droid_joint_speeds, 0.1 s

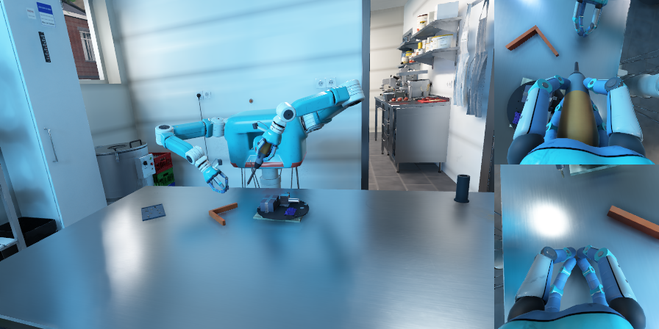R joints 80 62 -84 112 -74 39 -68, 436 -102 51, 2 63 -78, 55 -65 -51, 8, tips 0 -11 122, 10 0 122, 0 10 122, -11 0 122. L joints 112 65 -93 113 -55 50 -63, 433 94 206, 4 -52 -85, -54 -73 42, 27, tips 0 22 122, 20 0 122, 0 -18 122, -19 0 122. Torso joints 328. Base. Camera 1597 447 483, -91 -33 -24, -32 94 -9

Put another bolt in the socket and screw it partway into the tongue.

[0.10, 0.13, -0.24, -0.27, 0.20, 0.15, 1.26, 0.87, 0.000, 0.000, 0.000, 0.000, 0.000, 0.000, 0.000, 0.000, 0.000, 0.000, 0.000, 0.000, 0.42, -0.28, -0.35, -0.32, -0.15, 0.54, 0.92, 0.90, 0.000, 0.000, 0.000, 0.000, 0.000, 0.000, 0.000, 0.000, 0.000, 0.000, 0.000, 0.000, 0.043, 0.000, 0.000, 0.00]
